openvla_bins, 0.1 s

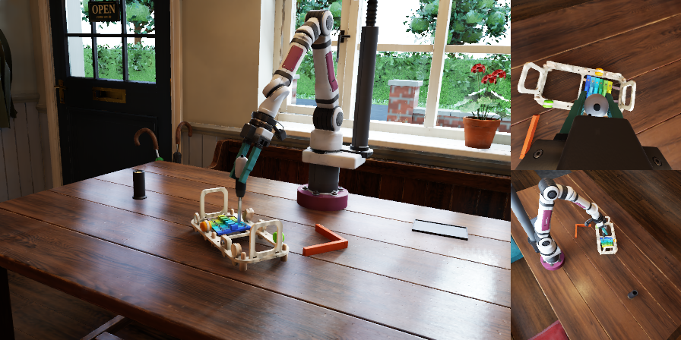R -44 16 1171, -41 91 -2, -57 -23 79, 35. Camera 471, 3 -97 -24

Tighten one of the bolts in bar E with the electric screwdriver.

128 129 128 128 128 128 3
